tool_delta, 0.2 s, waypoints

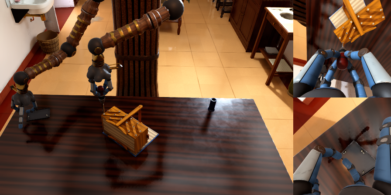R -782 1166 1160, -20 98 -3, 96 20 17, 10, tips 0 -15 163, 143 0 160, 0 15 163, -146 0 158. L -235 874 1044, -3 100 4, 88 5 -48, 28, tips 0 23 177, 22 0 177, 0 -24 178, -24 0 178. Base. Camera 1982, 1 66 75, 100 -2 0

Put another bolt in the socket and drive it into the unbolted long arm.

R500500500500500500499t500500500i503500497m500500500r500500500 L501500500500500500485t502472481i464501476m499544467r538501473 B500500500
